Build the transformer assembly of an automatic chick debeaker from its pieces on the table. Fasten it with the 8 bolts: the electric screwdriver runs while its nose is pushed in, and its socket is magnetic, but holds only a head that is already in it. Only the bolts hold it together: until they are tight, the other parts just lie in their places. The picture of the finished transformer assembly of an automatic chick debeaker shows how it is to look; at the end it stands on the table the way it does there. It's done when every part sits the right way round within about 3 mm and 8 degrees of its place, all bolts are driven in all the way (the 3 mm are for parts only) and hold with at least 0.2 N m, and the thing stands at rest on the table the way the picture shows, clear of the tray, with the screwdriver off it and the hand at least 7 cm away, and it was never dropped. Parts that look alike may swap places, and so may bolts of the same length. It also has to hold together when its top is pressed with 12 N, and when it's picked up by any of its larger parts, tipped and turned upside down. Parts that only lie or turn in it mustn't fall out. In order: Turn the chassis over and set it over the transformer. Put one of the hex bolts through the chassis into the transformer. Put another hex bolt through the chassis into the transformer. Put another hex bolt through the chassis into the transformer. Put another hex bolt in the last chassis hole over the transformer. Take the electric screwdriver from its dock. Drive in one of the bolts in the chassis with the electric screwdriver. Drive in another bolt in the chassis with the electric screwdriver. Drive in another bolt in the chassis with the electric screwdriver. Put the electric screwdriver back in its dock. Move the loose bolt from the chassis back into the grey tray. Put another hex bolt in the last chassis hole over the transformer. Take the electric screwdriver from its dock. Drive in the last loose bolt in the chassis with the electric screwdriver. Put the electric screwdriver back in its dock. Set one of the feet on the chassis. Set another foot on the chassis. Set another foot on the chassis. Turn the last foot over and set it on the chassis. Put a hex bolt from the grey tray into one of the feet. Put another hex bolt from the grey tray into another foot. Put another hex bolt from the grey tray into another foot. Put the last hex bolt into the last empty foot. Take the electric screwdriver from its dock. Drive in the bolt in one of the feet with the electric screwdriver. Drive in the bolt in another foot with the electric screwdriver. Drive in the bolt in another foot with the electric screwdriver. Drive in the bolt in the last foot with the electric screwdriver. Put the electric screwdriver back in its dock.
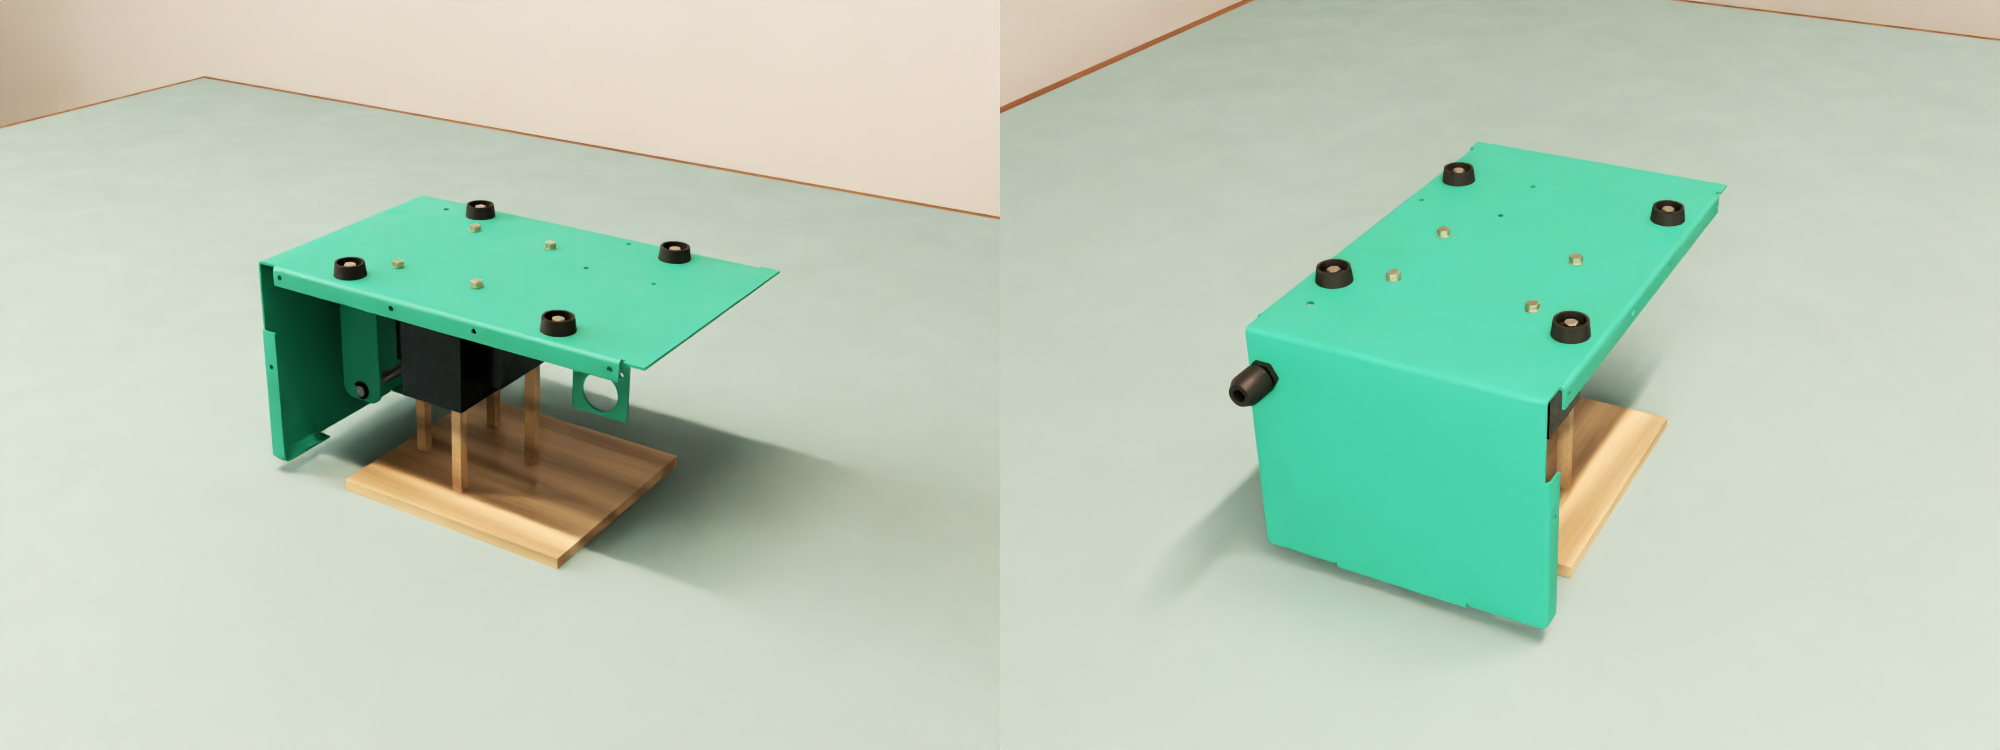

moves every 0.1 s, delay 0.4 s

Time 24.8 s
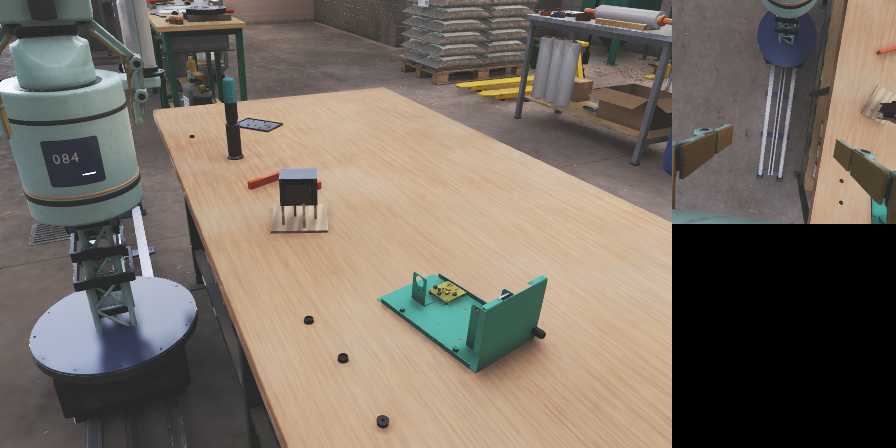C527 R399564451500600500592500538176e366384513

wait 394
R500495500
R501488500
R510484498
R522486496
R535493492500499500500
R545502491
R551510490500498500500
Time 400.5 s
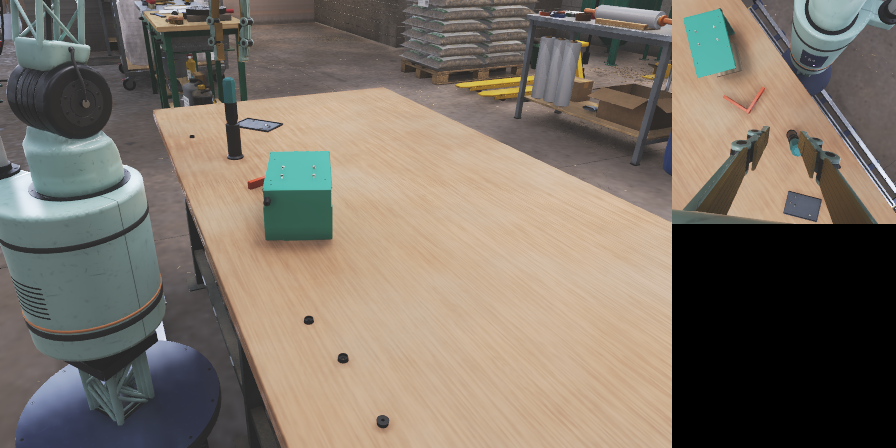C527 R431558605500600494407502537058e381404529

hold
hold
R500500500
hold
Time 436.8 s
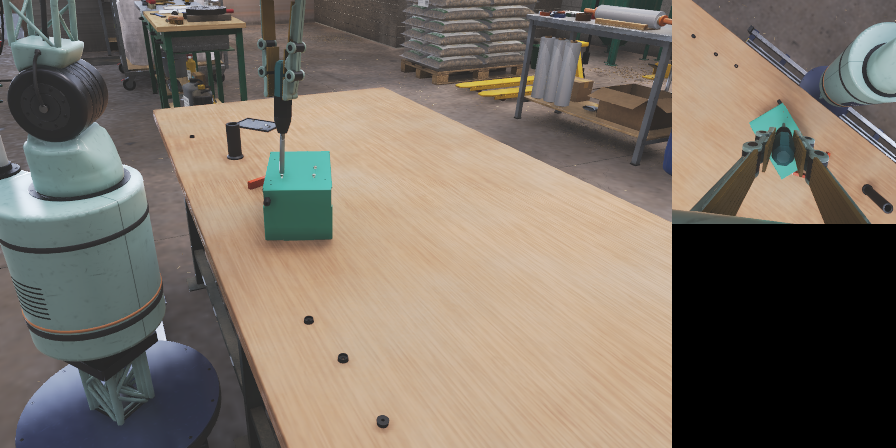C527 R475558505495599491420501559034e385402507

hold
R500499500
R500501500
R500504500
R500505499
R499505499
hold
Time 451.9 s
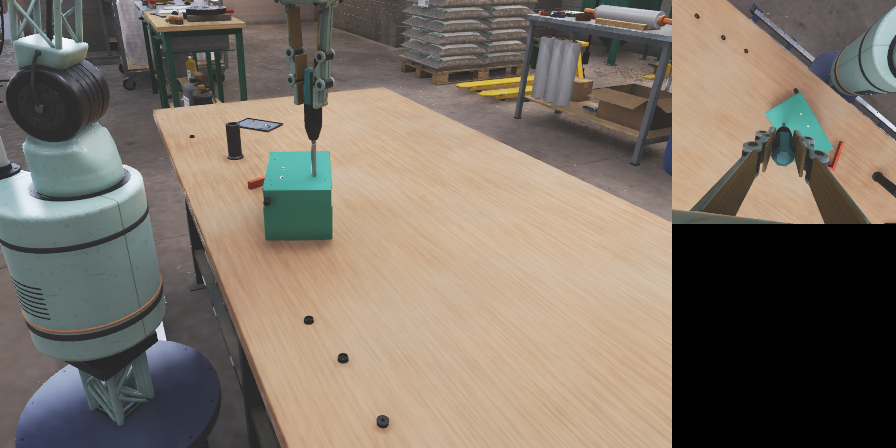C527 R489561501500600500420500560034e396404504

hold
R500504500
hold
R500505500
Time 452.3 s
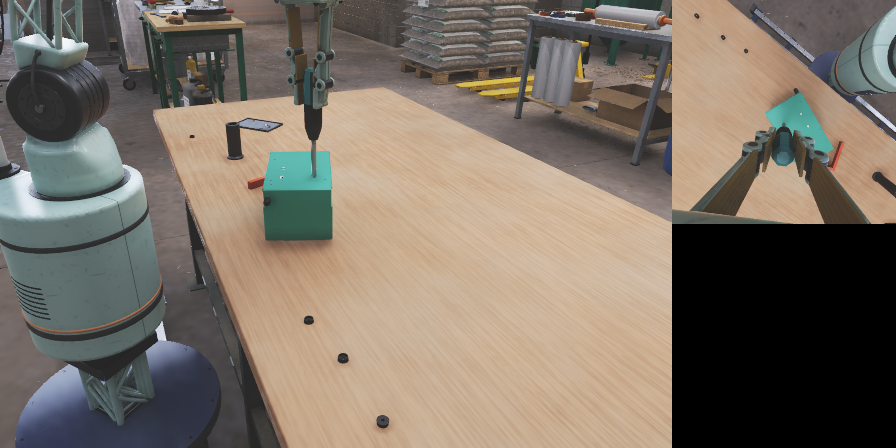C527 R489561501500600500420500560034e396404504

hold
hold
R500504500
hold
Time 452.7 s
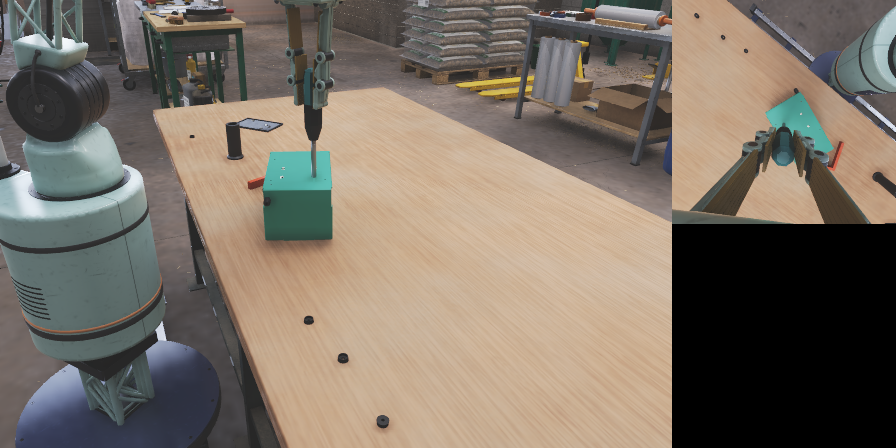C527 R489561501500600500420500560034e396404504

hold
hold
hold
hold
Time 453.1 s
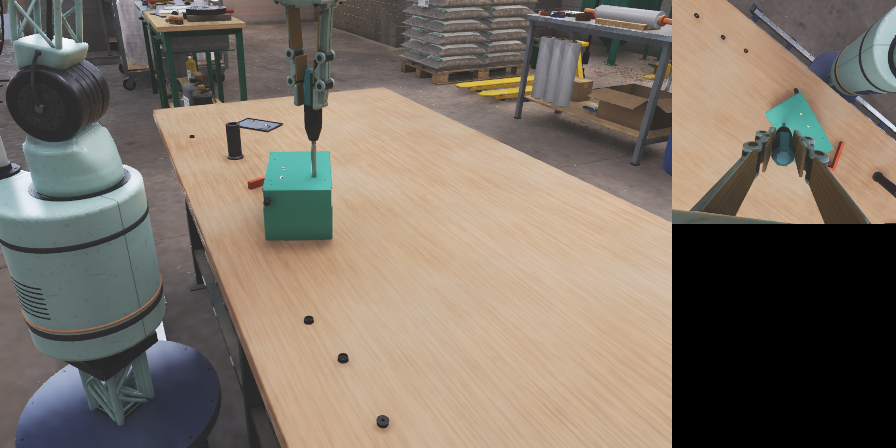C527 R489561501500600500420500560034e396404504

hold
hold
hold
R500499500
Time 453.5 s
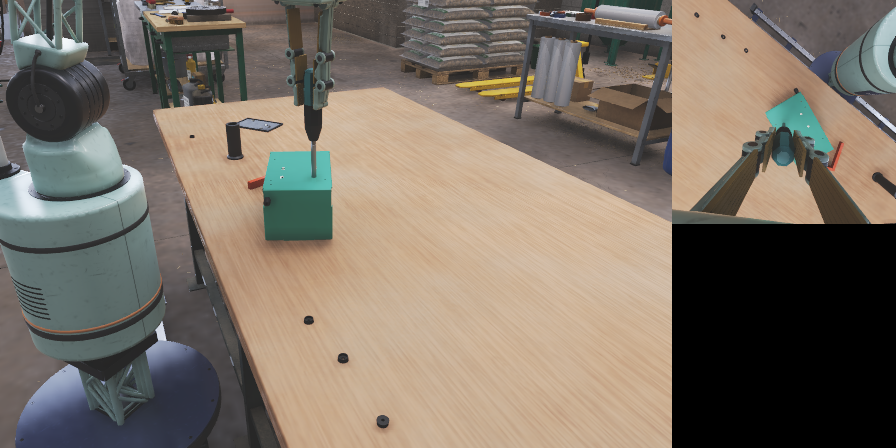C527 R489561501500600501420500560034e396404504

R500493500
R500486504
R501481509
R502479519
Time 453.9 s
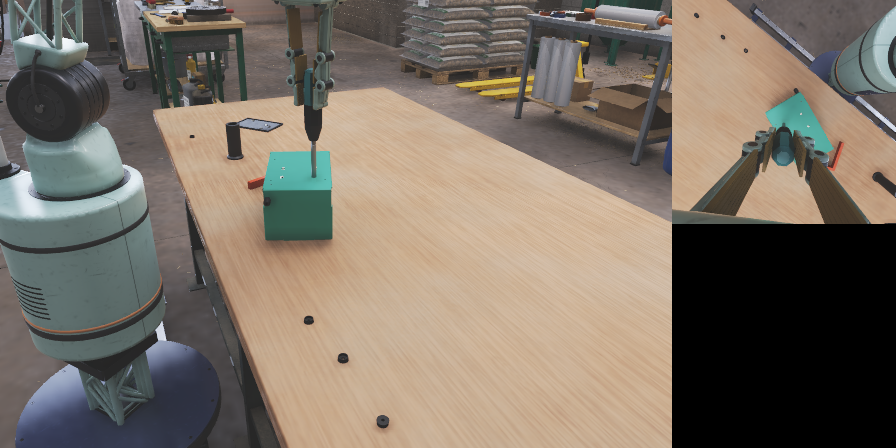C527 R489561501500600501420500560034e396404504

R502485528
R503494530
R502502526
R502509516
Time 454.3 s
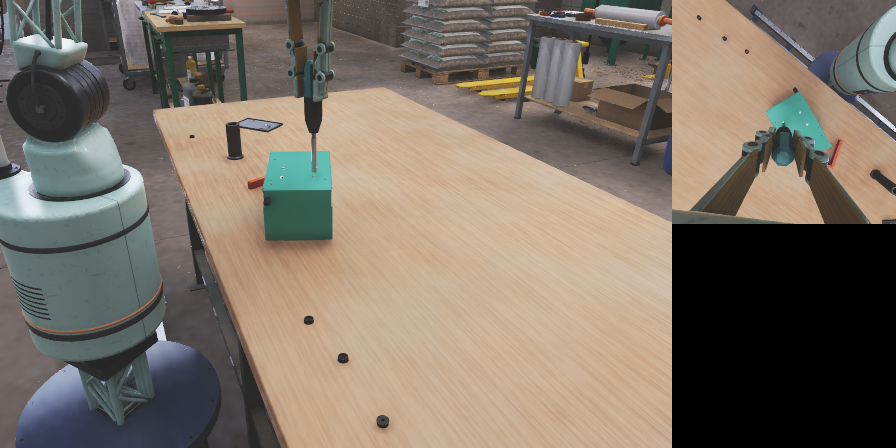C527 R489556503500600500420500560034e393403505

R500511507
R500508501
hold
hold
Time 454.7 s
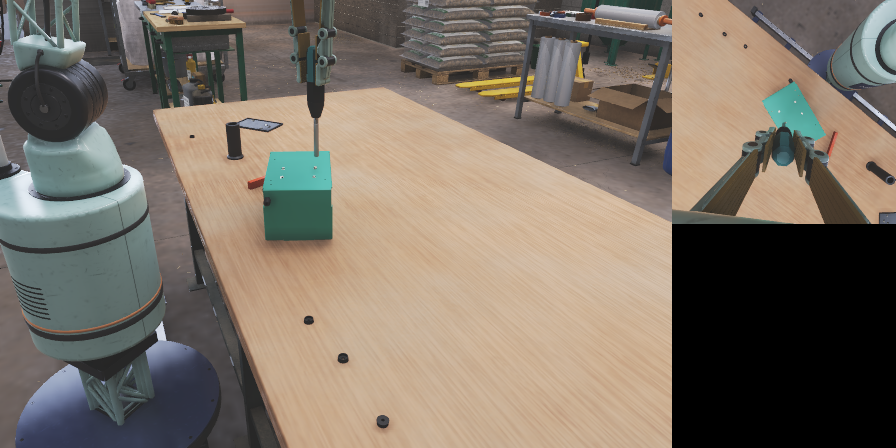C527 R490554515500600499420501560034e393403508

hold
hold
hold
hold
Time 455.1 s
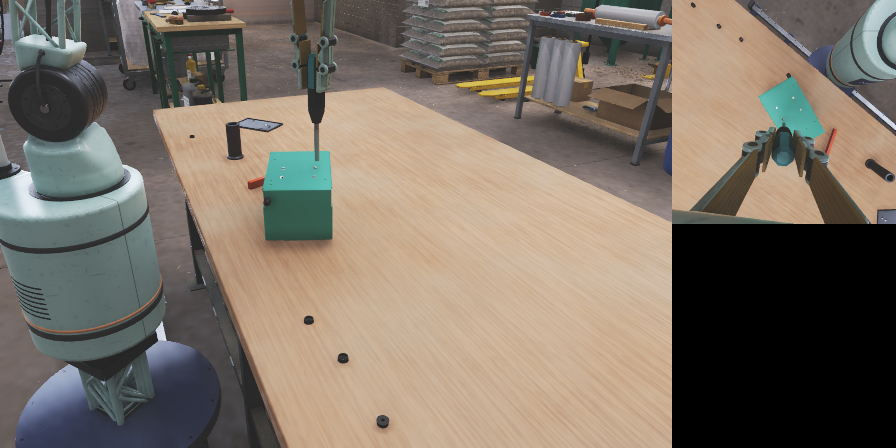C527 R490557516500600500420500560034e394403508

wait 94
R500493500
R500487500
R497480504
R494478509
R487480520
R480483531
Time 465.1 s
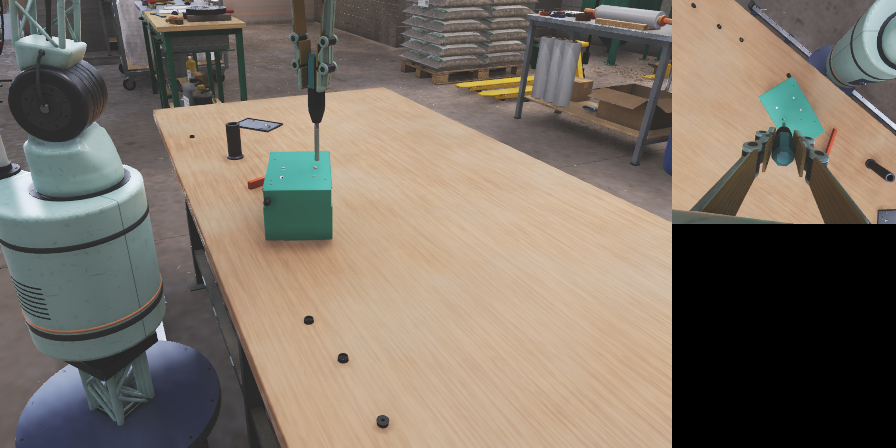C527 R490556516500600500420500560034e394403508

R474488539
R472493543502499501500
R471498544
R471500545503499502500
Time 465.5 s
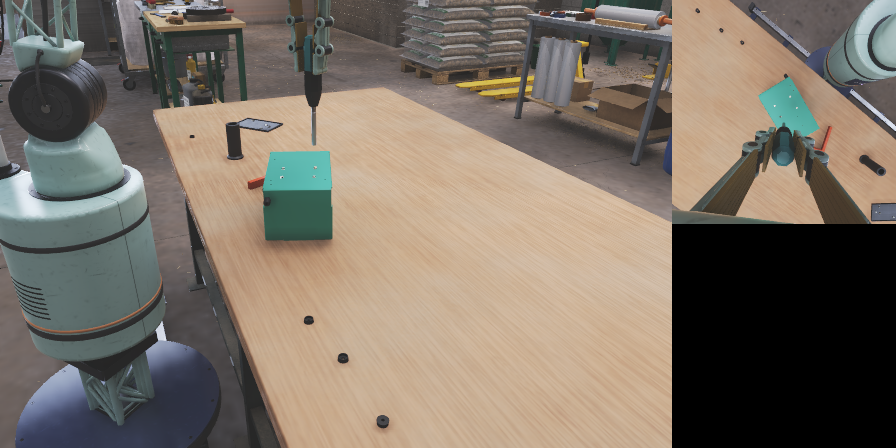C527 R488548520501600500420501560034e387402508

R470500545
R470502545503499502500
R470503544503499502500
R471503544503499502500
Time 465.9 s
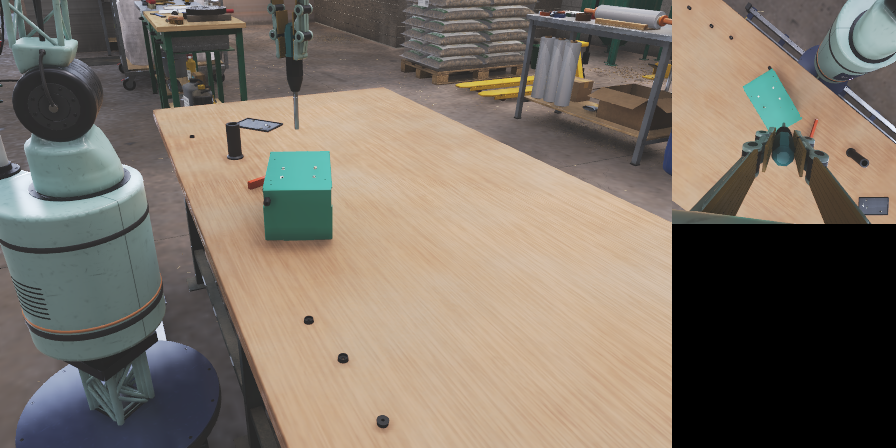C527 R477545537501600498419502559034e377402508

R471502544503499502500
R471502545503499502500
R470502545
R471503544503499502500
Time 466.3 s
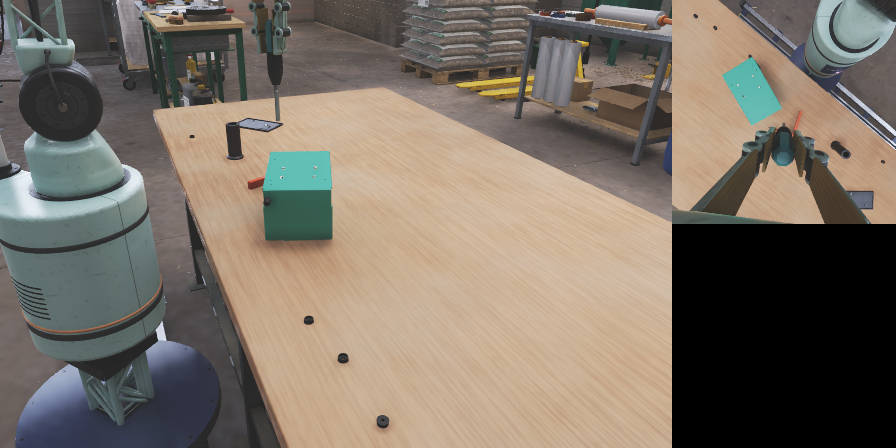C527 R464546555502600498419503558034e373401509

R471503544
R471503544503499503500
R471504545
R471506544
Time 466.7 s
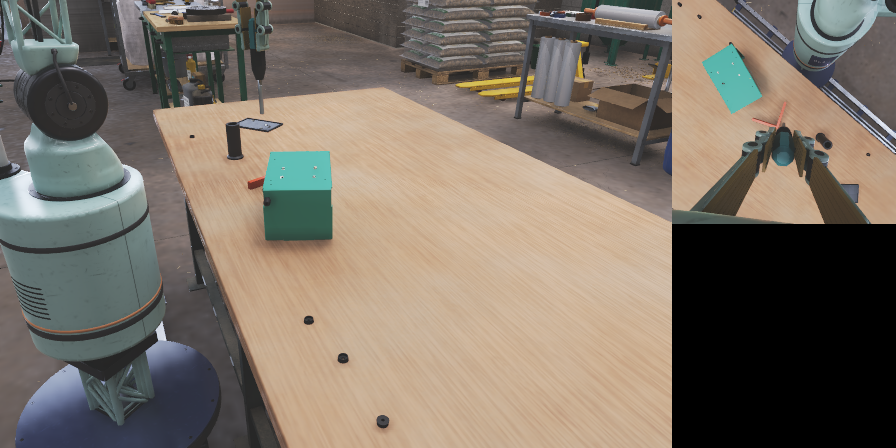C527 R451547576502600498418503557034e374401511

R472510543503499502500
R473513541
R478516533502499502500
R484519524
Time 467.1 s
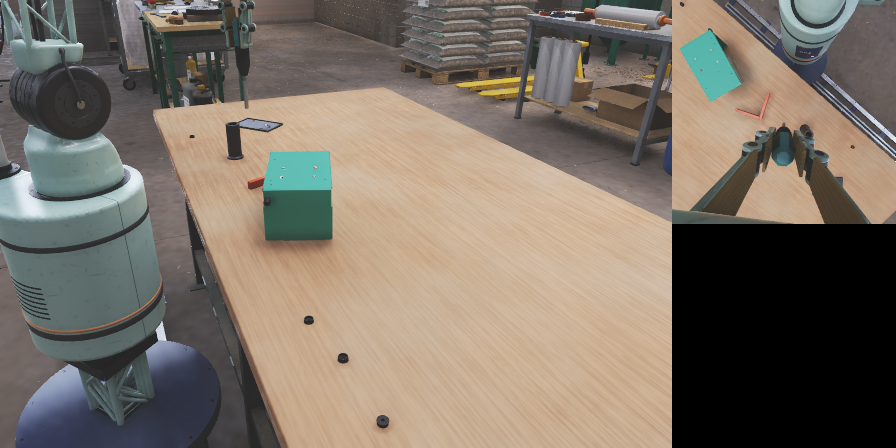C527 R439549594502600498417502556034e376402517

R492518514
R497515506
R500509501
hold
